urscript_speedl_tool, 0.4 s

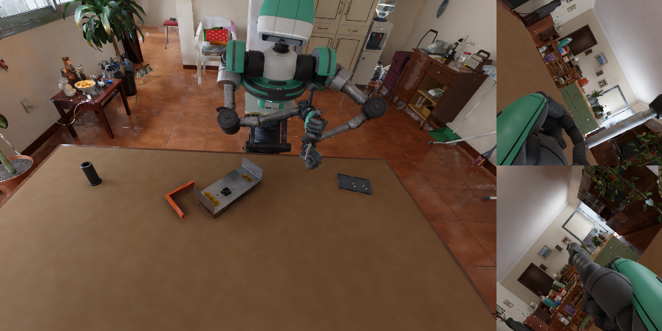R 325 416 667, 66 -9 -74, -75 -12 -65, 0, tips 66 94 80, 22 36 69, 5 32 58, -11 29 54, -27 36 68. L 279 604 706, -72 -22 -65, -67 -2 75, 0, tips 18 -39 106, 19 -51 108, 7 -44 66, -10 -42 59, -22 -41 53. Base. Camera 1515, 5 68 74, 100 -7 0

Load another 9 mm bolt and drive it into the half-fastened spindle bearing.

speedl(in_tool([0.000, -0.002, -0.001, 0.00, -0.01, 0.00]), a=5) # right
rq_move(255) # right
set_thumb([0.000, 0.000, 0.000]) # right
set_index([0.000, 0.000, 0.000]) # right
set_middle([0.000, 0.000, 0.000]) # right
set_ring([0.000, 0.000, 0.000]) # right
set_little([0.000, 0.000, 0.000]) # right
speedl(in_tool([0.000, 0.000, 0.000, 0.00, 0.00, 0.00]), a=5) # left
rq_move(255) # left
set_thumb([0.000, 0.000, 0.000]) # left
set_index([0.000, 0.000, 0.000]) # left
set_middle([0.000, 0.000, 0.000]) # left
set_ring([0.000, 0.000, 0.000]) # left
set_little([0.000, 0.000, 0.000]) # left
set_base([0.000, 0.000, 0.000])
